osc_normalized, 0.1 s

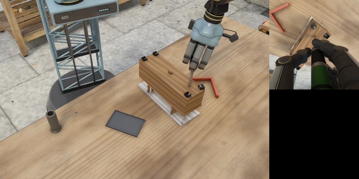R 778 312 1045, -6 -15 -99, 71 -70 6, 27, tips 0 -19 177, 30 2 176, 0 32 179, -30 3 176. Base. Camera 1377 -184 1638, -65 28 -71, 39 92 0

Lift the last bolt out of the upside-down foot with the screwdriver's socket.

[0.009, -0.008, -0.007, 0.000, 0.021, -0.008, 0.84, 0.000, -0.003, 0.006, 0.000, 0.000, 0.000, 0.000, 0.000, 0.000, 0.000, 0.000, 0.000, 0.000, 0.000, 0.000]
